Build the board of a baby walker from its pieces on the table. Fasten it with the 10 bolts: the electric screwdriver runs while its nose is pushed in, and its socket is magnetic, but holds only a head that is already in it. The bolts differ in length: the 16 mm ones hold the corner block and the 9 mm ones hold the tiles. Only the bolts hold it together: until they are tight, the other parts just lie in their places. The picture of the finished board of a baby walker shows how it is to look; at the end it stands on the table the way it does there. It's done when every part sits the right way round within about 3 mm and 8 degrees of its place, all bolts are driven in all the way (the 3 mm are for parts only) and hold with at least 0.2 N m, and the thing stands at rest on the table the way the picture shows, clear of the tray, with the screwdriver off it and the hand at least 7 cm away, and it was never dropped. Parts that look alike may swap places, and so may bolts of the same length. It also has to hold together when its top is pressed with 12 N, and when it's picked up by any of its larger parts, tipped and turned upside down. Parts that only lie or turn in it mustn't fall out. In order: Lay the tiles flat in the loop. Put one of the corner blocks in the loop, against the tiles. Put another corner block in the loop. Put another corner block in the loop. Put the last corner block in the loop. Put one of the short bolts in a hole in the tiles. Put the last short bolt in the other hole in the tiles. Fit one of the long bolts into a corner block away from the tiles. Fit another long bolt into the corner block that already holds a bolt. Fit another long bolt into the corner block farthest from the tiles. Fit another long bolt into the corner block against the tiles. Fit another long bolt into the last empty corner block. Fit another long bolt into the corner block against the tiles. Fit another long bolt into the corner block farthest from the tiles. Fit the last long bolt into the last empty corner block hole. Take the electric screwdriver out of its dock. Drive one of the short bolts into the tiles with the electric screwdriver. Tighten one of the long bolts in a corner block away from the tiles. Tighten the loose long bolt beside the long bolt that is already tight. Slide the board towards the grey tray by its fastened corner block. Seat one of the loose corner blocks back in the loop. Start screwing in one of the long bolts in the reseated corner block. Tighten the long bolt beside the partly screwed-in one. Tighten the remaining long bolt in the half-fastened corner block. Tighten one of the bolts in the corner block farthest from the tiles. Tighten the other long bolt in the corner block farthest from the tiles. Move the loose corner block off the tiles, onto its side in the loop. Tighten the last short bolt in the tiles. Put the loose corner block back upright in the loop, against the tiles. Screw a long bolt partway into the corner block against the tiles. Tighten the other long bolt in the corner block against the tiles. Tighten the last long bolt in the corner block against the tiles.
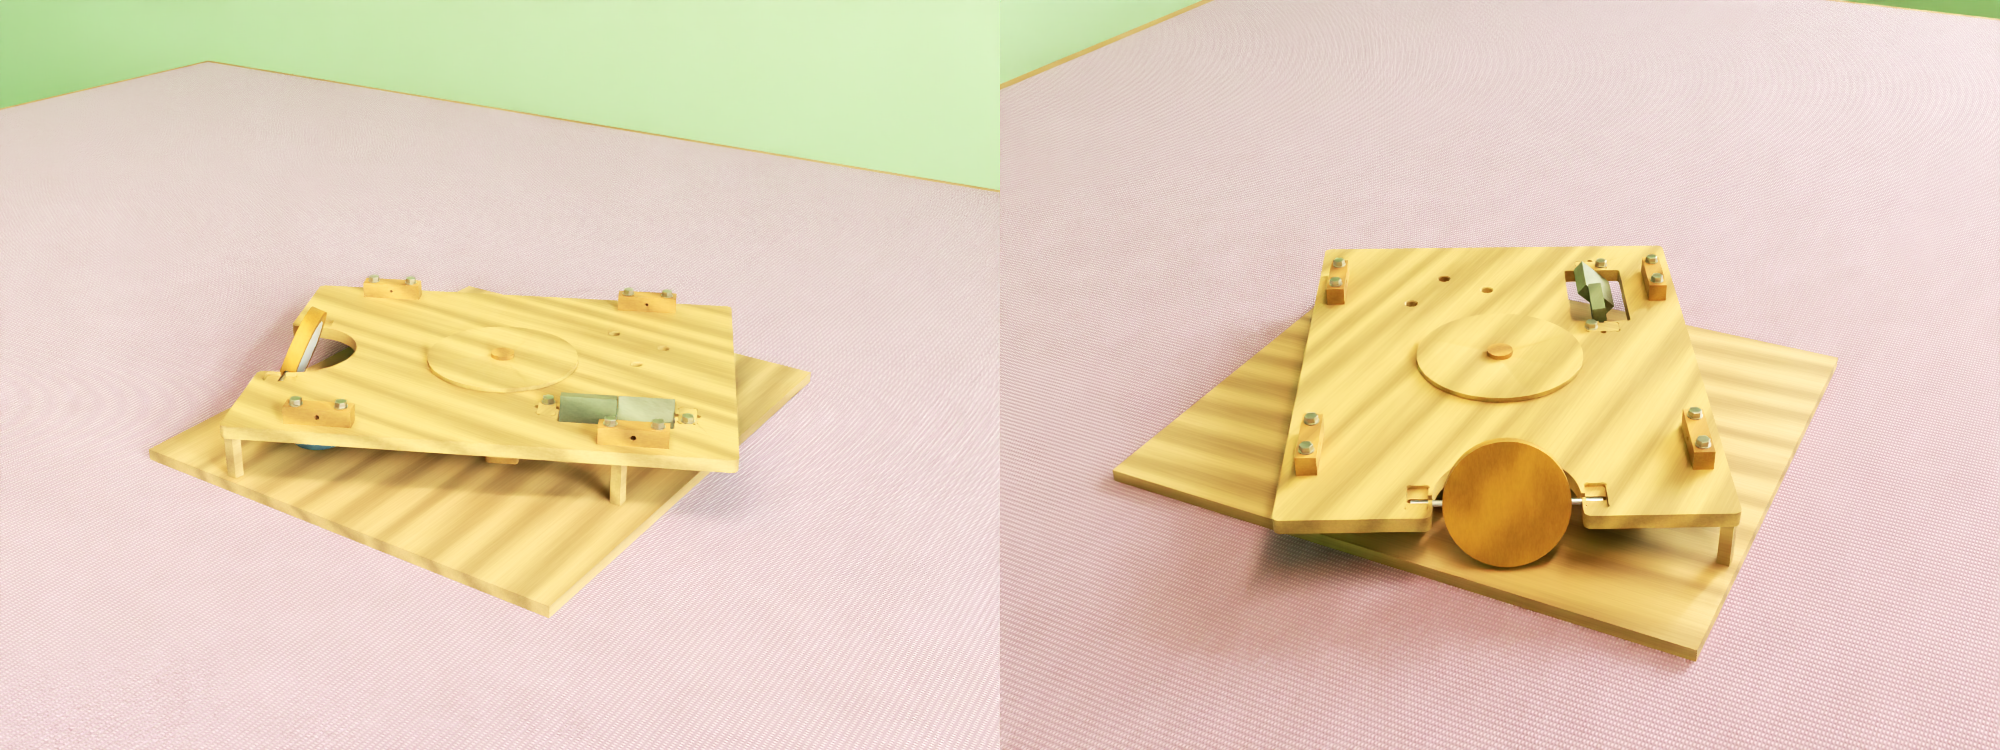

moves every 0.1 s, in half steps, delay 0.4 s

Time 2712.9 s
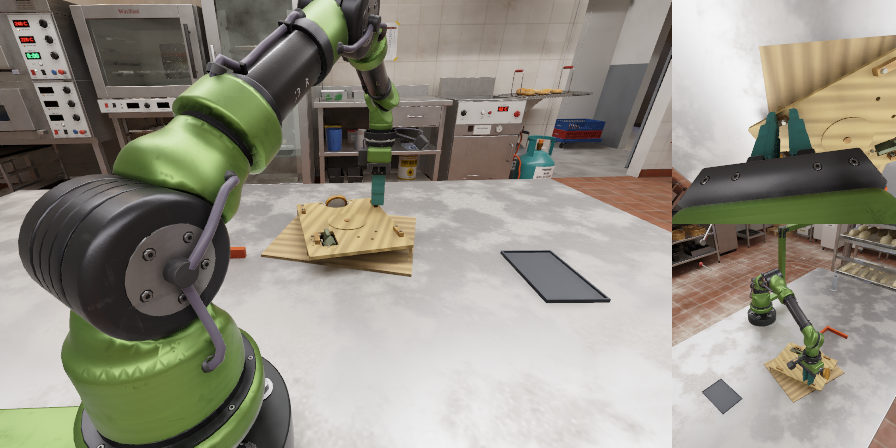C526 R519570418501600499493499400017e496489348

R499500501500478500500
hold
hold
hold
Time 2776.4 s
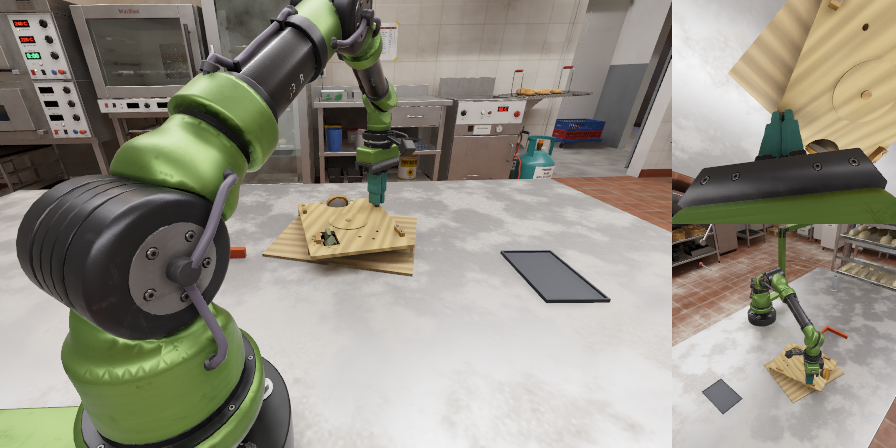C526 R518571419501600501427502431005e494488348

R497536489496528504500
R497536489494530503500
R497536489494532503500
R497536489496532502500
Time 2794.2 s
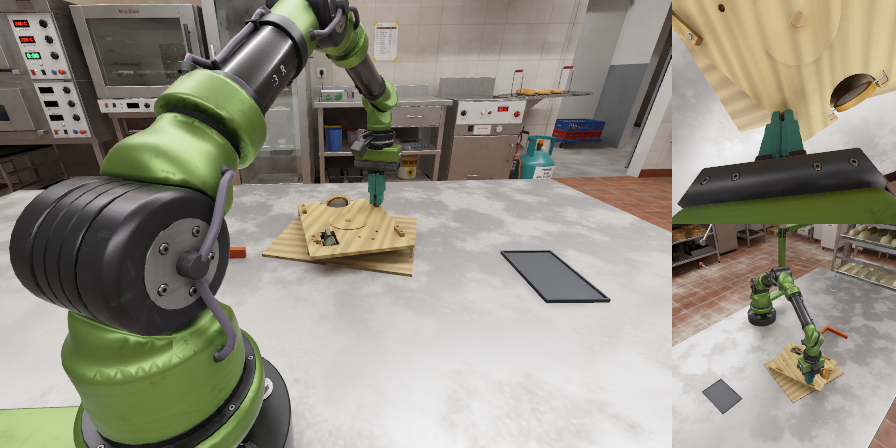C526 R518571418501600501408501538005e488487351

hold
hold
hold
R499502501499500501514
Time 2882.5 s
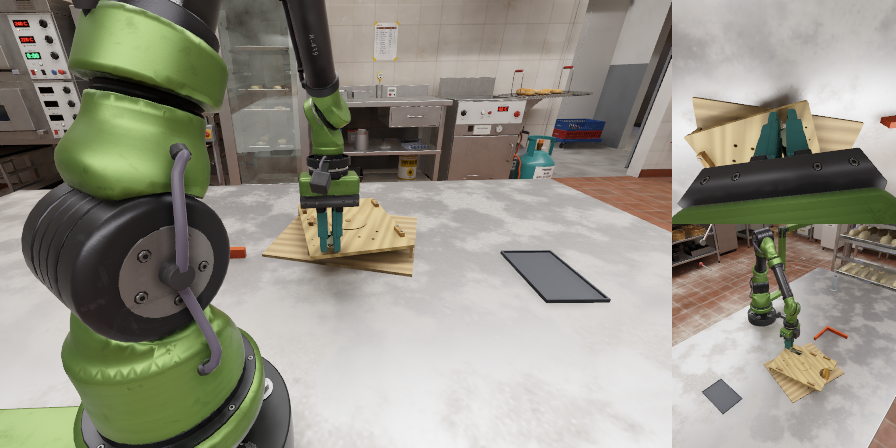C526 R492573368500600495400499492013e481458319

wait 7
R499502499
hold
hold
hold
hold
hold
hold
R499500501
hold
hold
hold
hold
hold
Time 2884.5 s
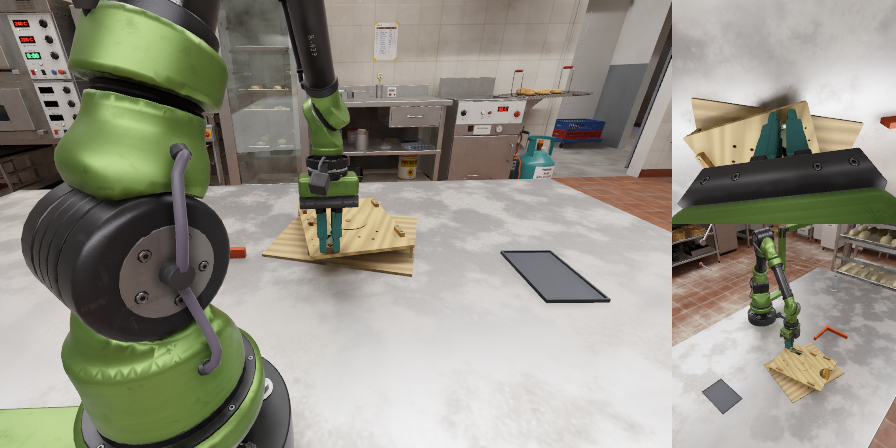C526 R491573368500600495400499492013e480458319

hold
R500498500
hold
hold
R501500499
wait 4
R500500500500500500497
R500500500500500500508
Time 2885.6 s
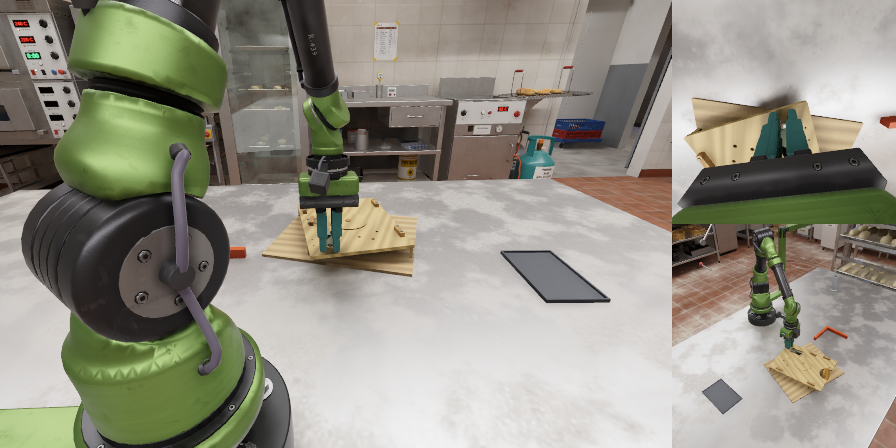C526 R491573367500600495400499492013e480458319

hold
hold
R500500500500500500497
R500500500500500500497
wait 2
R500500500500500500497
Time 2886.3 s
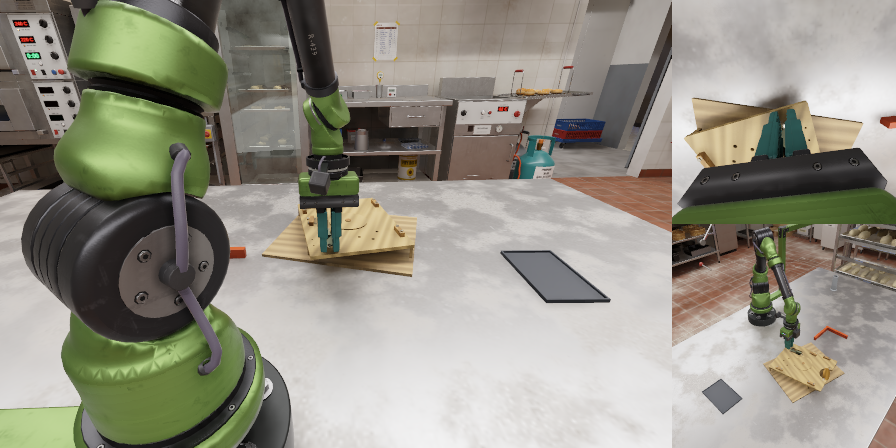C526 R491573367500600495400499492011e480458319

hold
hold
R500500500500500500508
hold
R500500500500500500508
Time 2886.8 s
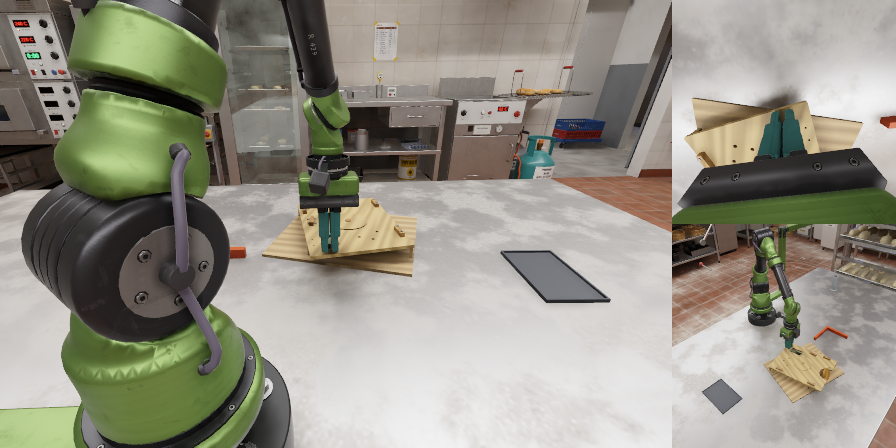C526 R491572367500600495400499492007e480458319

hold
hold
R499500501500502500500
R499500501500510500500
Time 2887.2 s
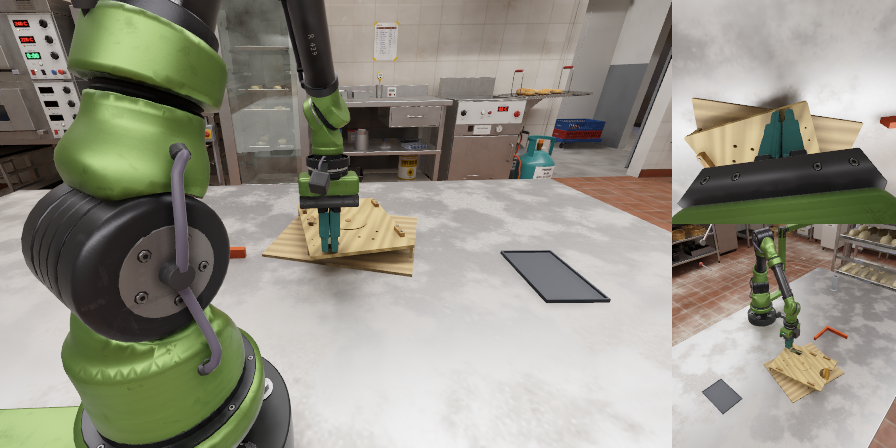C526 R491572367500600495400499492006e480458319

R496500502500520500500
R496500502500528500500
R496502502500534500500
R496502502500538500500
R496502502500538500500
R496502502501538501500
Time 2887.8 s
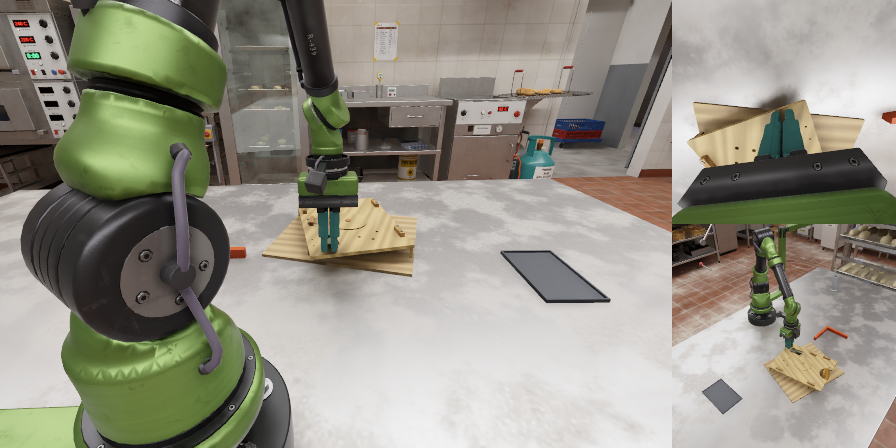C526 R491572367500600495400500500006e480458319

R497502500501538501500
R496500502500538500500
R497500503500538500500
R497500503500538500500
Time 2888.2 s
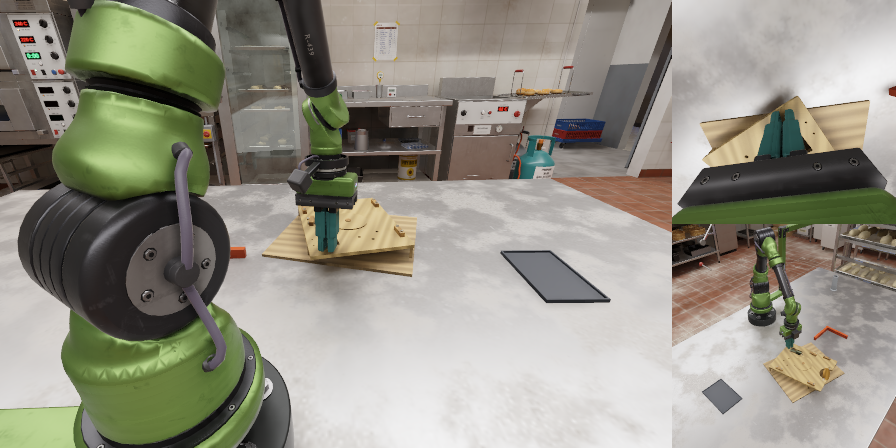C526 R490573368499600494403500526006e479458319

R497500503500536500500
R499502501500536500500
R499502501500538500500
R499500501500538500500
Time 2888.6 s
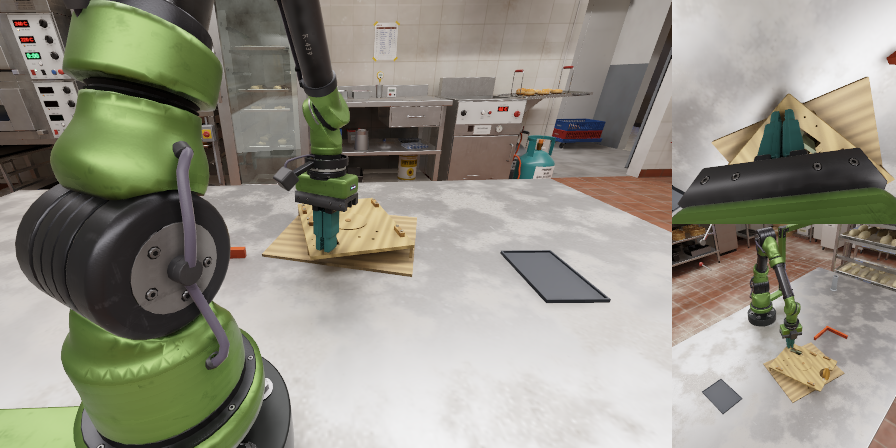C526 R490572368497600495414500552006e478458320

R499500501500538500500
R499500501500538500500
R499500501500538500500
R499500501500536500500
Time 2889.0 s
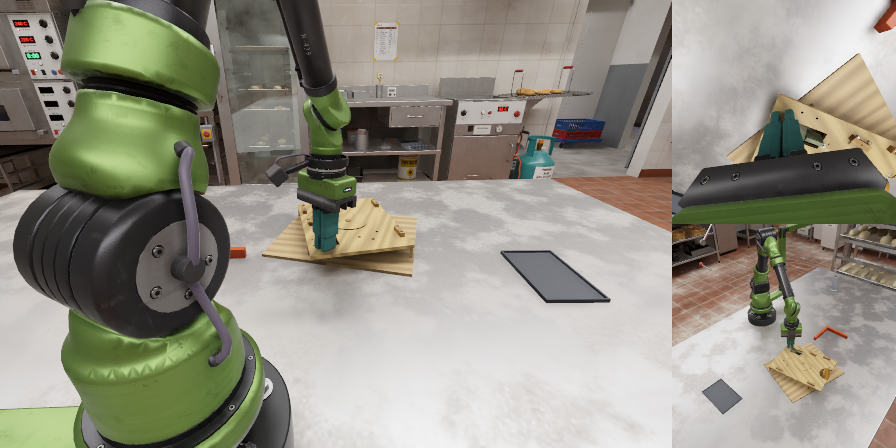C526 R489572368496600496432500573006e477458320

R499500501500534500500
R500500503500528500500
R499500501500518500514
R500500500500508500506
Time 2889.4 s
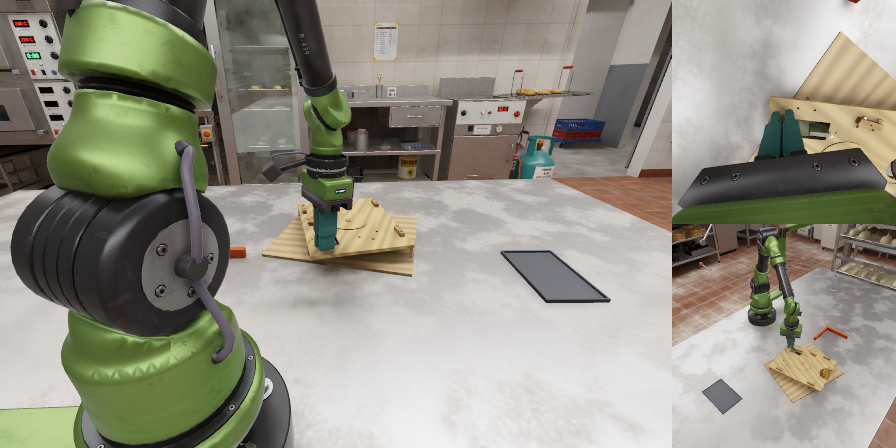C526 R489572369495600498455500589006e475458320

hold
hold
hold
hold
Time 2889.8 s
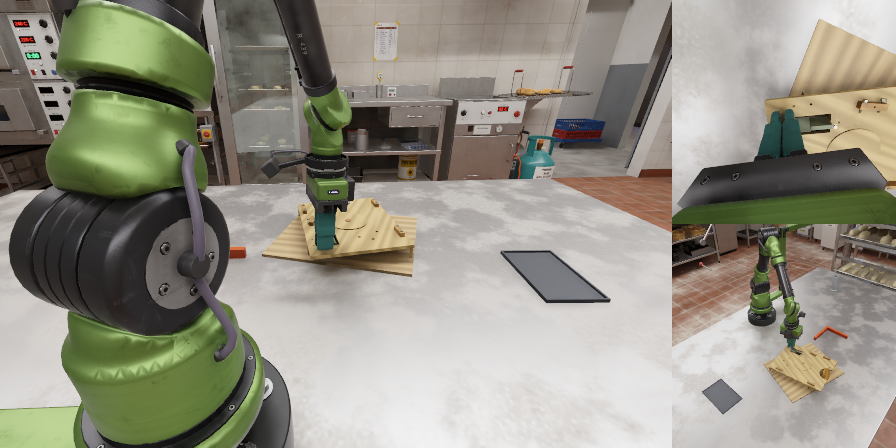C526 R489572369494600499474500597006e475458320

R500500500500498500500
R500500500500490500500
R500500497500480500500
R501500496500470500500
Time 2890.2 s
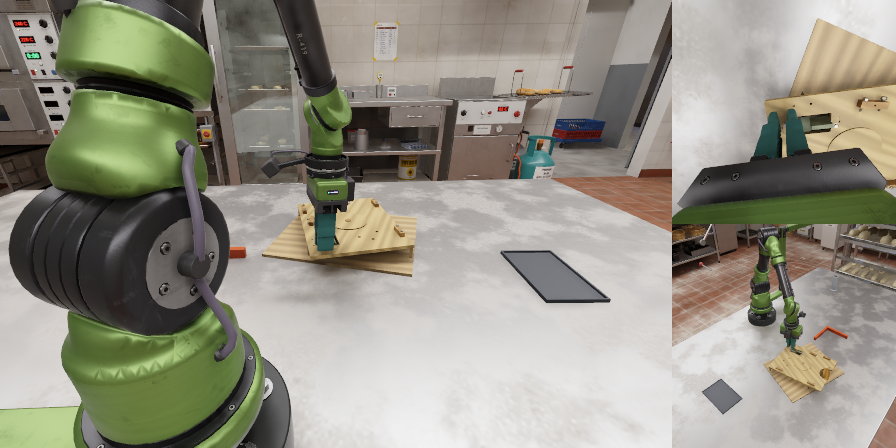C526 R489572369494600499475500597012e475458320

R500500497500466500500e511500497
R500500497500464500500
R501500499500462500500
R501500499500462500500
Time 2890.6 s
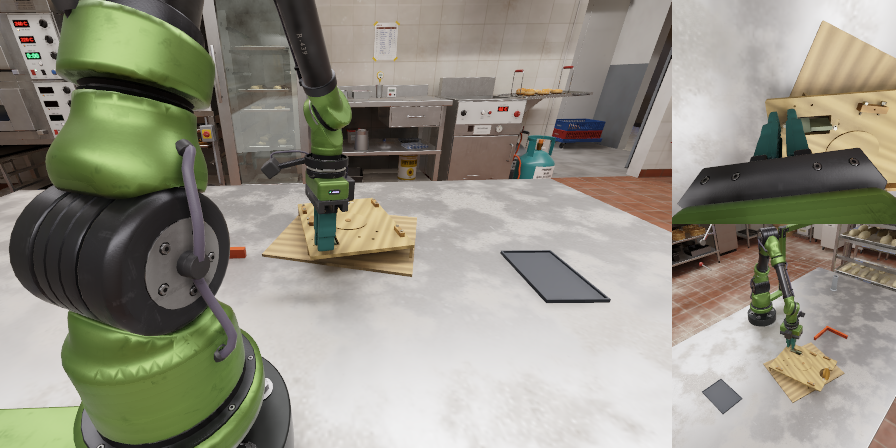C526 R489572369495600499470500595012e475458320

R503500497500462500500
R503500497500462500500
R503500497500462500500
R503500497500464500500
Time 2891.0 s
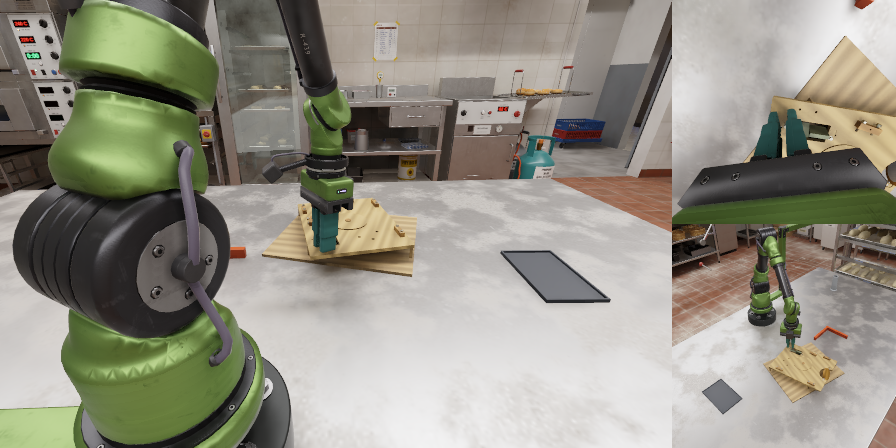C526 R489572368495600497444500583012e477458320

R503500497500464500500
R503500500500462500500
R503500500500462500500
R503500500500462500500
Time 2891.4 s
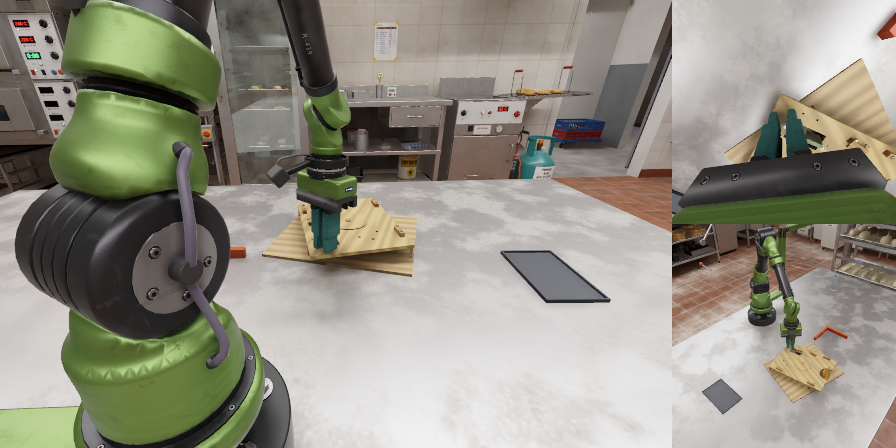C526 R489572368496600496423500564012e478458319

R503500500500464500500
R503500500500464500500
R503500500500462500500
R503498500500462500500
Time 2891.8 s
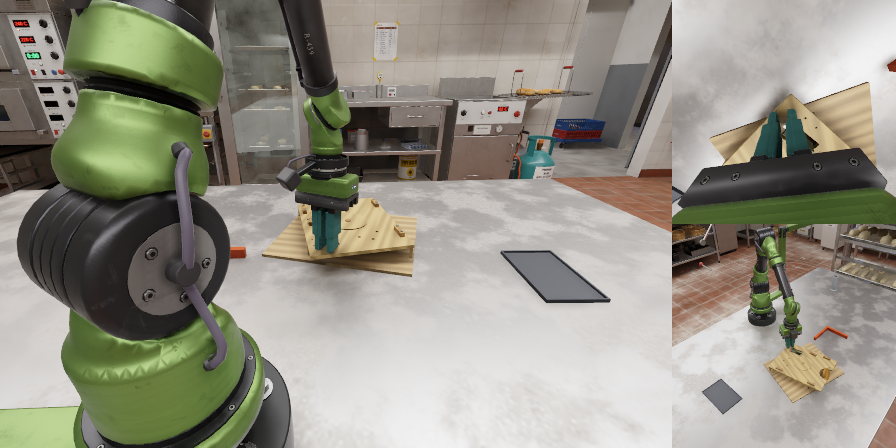C526 R490572368497600495408499540012e479458319

R503498500500466500500
R501500499500474500500
R501502499500482500500
hold
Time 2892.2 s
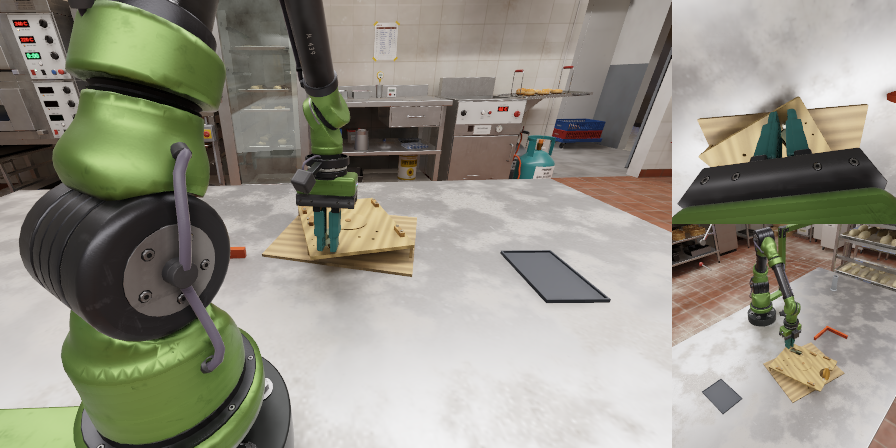C526 R491572367499600495401499514012e480458319

hold
hold
hold
hold
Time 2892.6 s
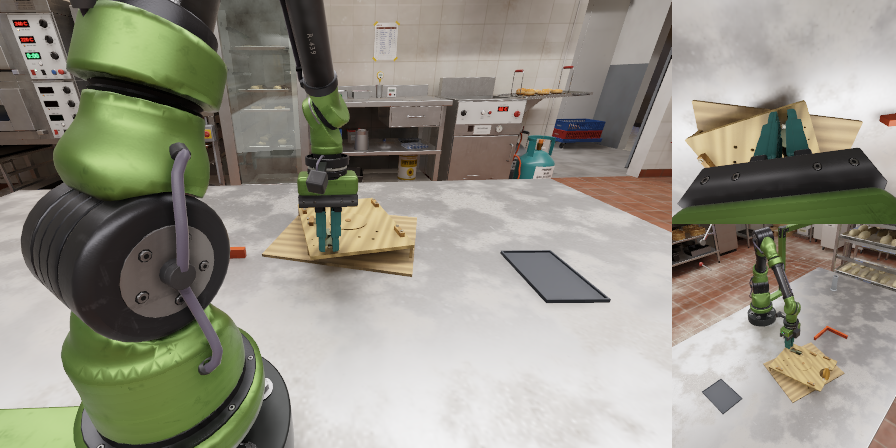C526 R491572367500600495400499493012e480458319

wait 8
R501500501
hold
R501500501
hold
hold
hold
hold
hold
R500502500
hold
hold
hold
hold
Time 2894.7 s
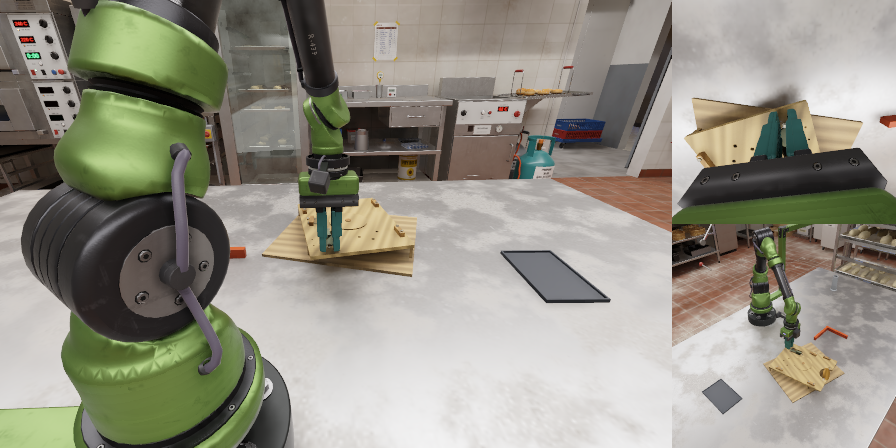C526 R491572368500600495400499493012e480458319

hold
R500500500500498500497
hold
R501500499500500500508
R500500500500500500497
R500500500
R500500500500500500497
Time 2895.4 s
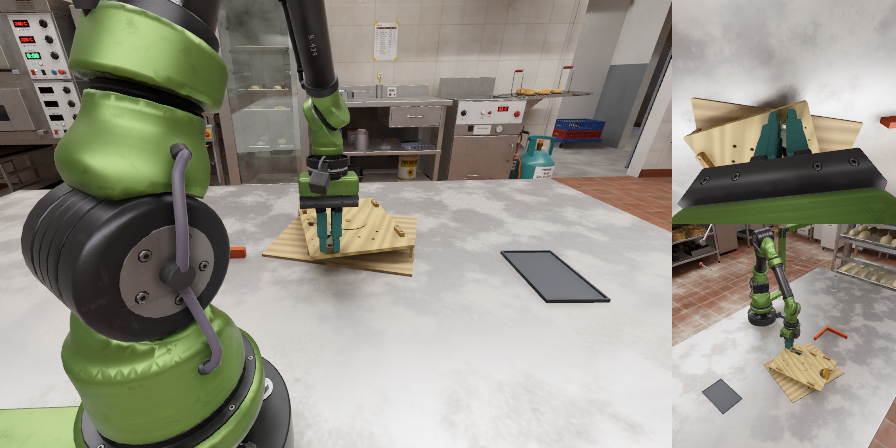C526 R491573368500600495400499492010e480458319

hold
hold
hold
R500502500
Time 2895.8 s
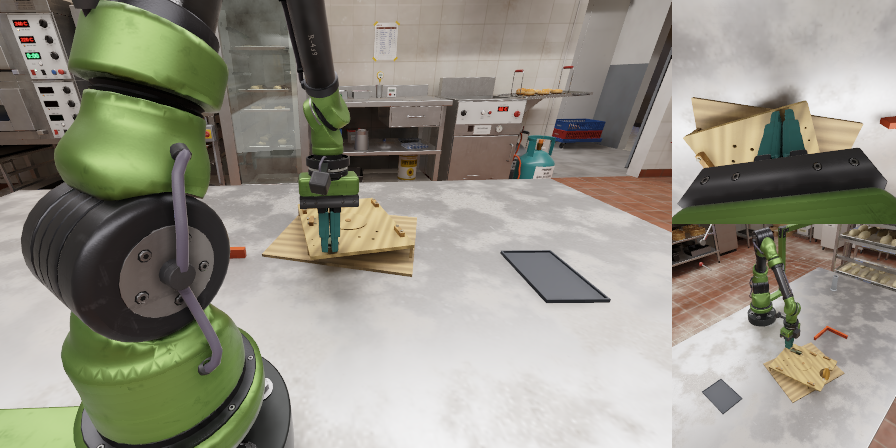C526 R491573368500600495400499492006e480458319

hold
R499502501500506500500
R499502501500514500500
R499502501500524500500
R499502501501532499500
R499502501501536499500
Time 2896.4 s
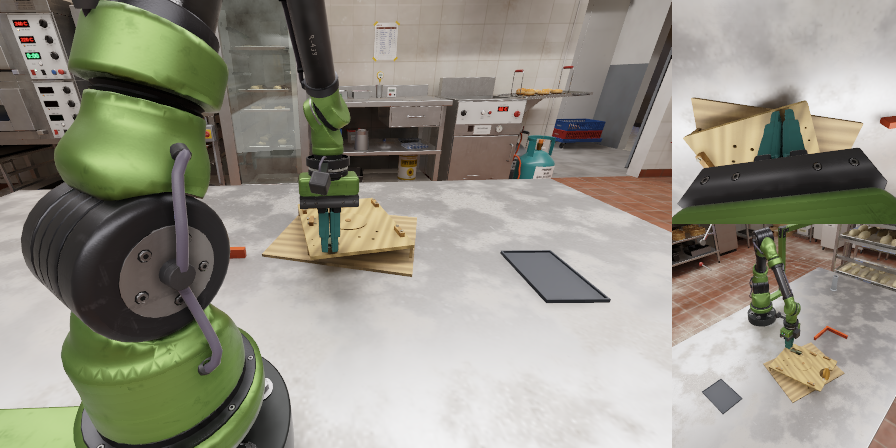C526 R491573368500600495400499492007e480458319

R499502501500538500500
R499502501500538500500
R499504501500538500500
R497504503500538500500
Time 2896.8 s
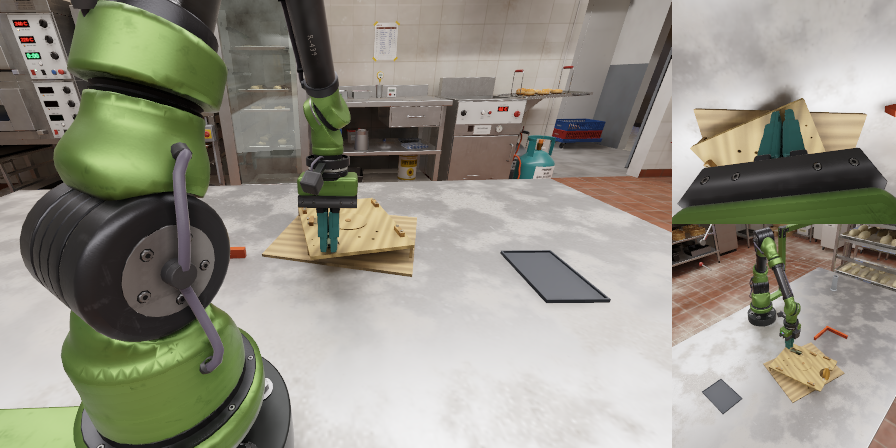C526 R491573368499600495400499508007e480458319

R497502503500540500500
R497502503500540500500
R499502501500538500500
R499502501500538500500
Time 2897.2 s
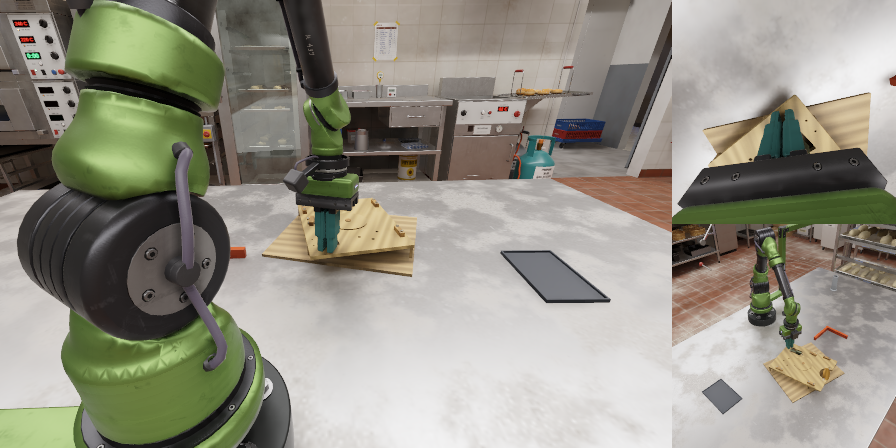C526 R490573368498600495405500531007e479458320

R497502503501538499500
R497502503500538500500
R499502501500538500500
R499502501500538500500
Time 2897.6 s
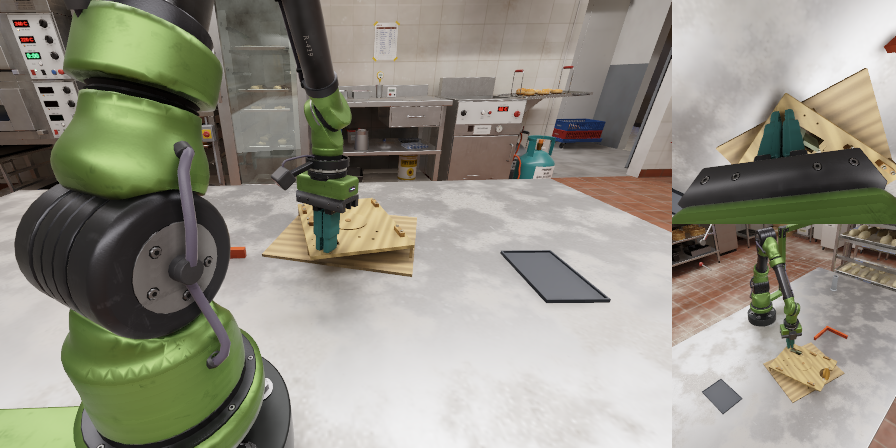C526 R490573368496600496420499560007e478458320

R499502501500538500500
R500502503500538500500
R499502504500538500500
R499500504499532499500
